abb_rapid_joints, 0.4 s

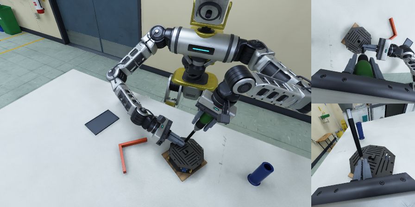R joints 47 36 -66 93 -65 40 -67, 447 21 75, 5 93 -38, 100 -5 2, 3. L joints 85 33 -68 99 -86 94 57, 447 70 218, 3 -27 -96, -17 -95 26, 36. Torso joints 348. Base. Camera 856 24 658, -70 -21 -68, -32 95 4
T_ROB_R: MoveAbsJ [47.3,36.1,-66.5,93.1,-65.3,40.2,-67.1], vmax, fine, tool0;
T_ROB_R: g_MoveTo 2.5;
T_ROB_L: MoveAbsJ [84.8,32.5,-68.4,99.2,-86.3,94.1,56.9], vmax, fine, tool0;
T_ROB_L: g_MoveTo 36.3;
Set_torso [347.7];
Set_base [0.0,0.0,0.0];

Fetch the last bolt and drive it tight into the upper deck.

T_ROB_R: MoveAbsJ [47.4,36.2,-66.8,93.1,-65.6,40.2,-66.8], vmax, fine, tool0;
T_ROB_R: g_MoveTo 5.1;
T_ROB_L: MoveAbsJ [84.0,32.3,-69.0,99.3,-87.1,93.2,56.9], vmax, fine, tool0;
T_ROB_L: g_MoveTo 26.5;
Set_base [0.0,-0.1,0.0];
